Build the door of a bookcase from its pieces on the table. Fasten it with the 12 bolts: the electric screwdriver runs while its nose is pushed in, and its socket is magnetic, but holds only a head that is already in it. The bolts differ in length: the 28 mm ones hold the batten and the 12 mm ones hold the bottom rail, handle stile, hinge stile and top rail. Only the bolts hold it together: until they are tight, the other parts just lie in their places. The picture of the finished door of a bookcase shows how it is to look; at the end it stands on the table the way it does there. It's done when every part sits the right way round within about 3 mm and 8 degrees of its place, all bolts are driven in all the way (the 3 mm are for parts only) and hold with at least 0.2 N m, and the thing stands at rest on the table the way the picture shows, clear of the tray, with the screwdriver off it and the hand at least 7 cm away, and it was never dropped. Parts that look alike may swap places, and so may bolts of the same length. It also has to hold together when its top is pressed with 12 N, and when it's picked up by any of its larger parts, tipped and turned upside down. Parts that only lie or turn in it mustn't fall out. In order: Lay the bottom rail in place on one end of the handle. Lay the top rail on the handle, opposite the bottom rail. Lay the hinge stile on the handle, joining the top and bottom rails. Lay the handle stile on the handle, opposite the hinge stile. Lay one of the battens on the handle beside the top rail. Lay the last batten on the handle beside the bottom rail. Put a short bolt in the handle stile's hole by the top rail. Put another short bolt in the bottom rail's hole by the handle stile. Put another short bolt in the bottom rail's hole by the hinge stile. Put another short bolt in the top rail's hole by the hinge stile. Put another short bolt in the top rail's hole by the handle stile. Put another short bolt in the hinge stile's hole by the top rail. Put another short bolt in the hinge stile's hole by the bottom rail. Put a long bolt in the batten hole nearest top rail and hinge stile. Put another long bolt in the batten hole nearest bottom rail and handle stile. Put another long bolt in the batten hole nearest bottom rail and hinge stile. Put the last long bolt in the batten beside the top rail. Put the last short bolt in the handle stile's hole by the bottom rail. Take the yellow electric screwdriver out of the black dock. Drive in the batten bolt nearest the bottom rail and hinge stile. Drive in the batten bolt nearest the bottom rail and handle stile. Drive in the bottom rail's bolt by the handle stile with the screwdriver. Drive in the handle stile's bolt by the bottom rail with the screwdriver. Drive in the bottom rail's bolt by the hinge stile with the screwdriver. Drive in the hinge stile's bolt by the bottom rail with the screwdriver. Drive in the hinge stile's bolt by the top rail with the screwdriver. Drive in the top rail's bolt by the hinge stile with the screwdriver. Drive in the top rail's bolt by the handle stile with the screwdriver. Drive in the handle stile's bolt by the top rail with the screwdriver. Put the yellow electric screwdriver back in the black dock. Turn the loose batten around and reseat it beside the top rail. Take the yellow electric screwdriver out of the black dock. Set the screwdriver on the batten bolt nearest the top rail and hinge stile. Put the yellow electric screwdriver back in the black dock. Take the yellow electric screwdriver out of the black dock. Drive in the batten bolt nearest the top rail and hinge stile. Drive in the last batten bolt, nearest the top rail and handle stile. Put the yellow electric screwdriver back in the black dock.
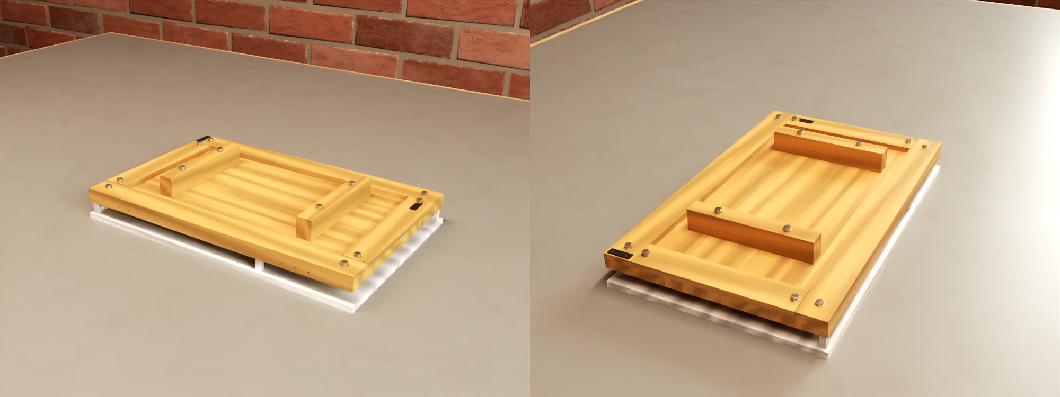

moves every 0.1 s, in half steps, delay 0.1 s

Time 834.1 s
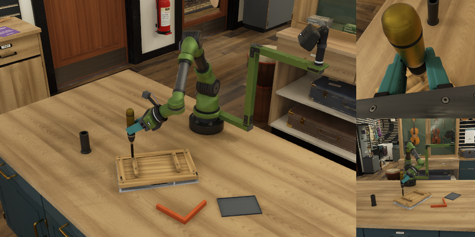C530 R455716599421557522527500596031e516644652

R504502495
R503500497
hold
hold
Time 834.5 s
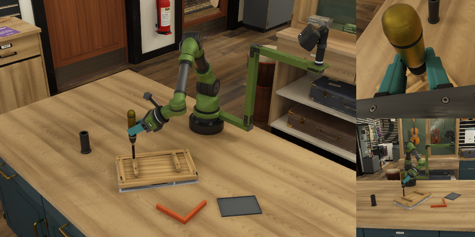C530 R456716598421557522526500596031e516644651

hold
hold
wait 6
R500500500
R502502501
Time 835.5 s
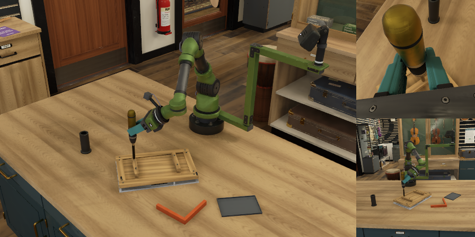C530 R457716598421557522526500596031e516644651

R502506501
R502508501
R500512500
R500512500
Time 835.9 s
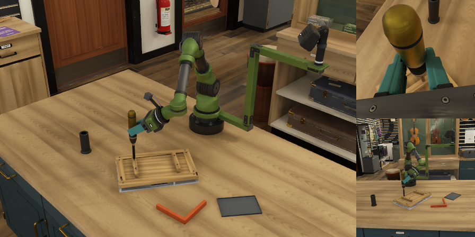C530 R457717598421557522526500596031e516645651

R499512502
R501514503
R502514501
R503514497
